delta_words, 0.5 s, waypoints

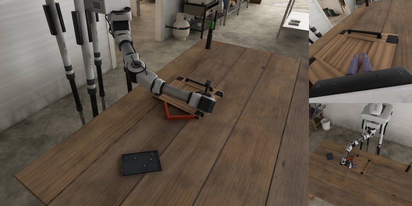R 233 634 900, 6 44 89, 100 0 -6, 12. Base. Camera 672, 0 60 80, 100 0 0

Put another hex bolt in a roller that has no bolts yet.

R right 0 B505415499
